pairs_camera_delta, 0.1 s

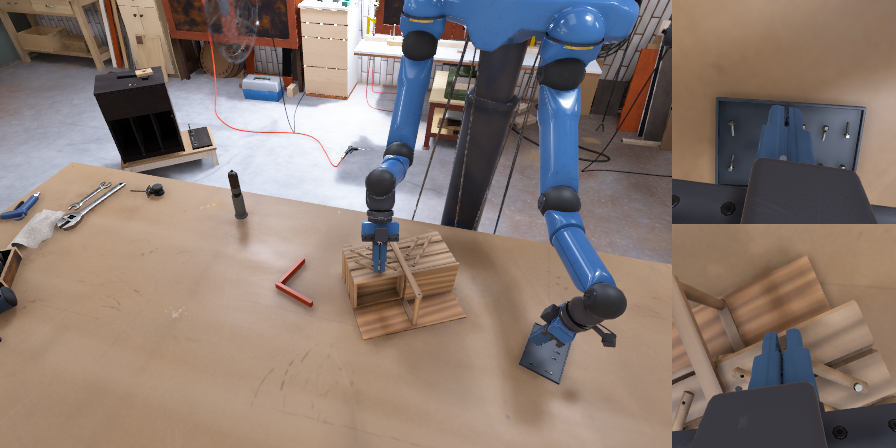R 115 113 1071, 0 98 18, -100 0 2, 6. L 509 288 1017, -23 57 79, 65 -51 56, 2. Base. Camera 948, -1 -75 -67

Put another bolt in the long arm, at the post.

R: position x=+0 y=+4 z=-1 rotation rx=-0.5 ry=+0.0 rz=+0.0 grip=-6 | L: position x=+0 y=+2 z=+0 rotation rx=+0.2 ry=+0.0 rz=+0.0 grip=-2 | base forward=+0 left=+0 turn_left=+0.0
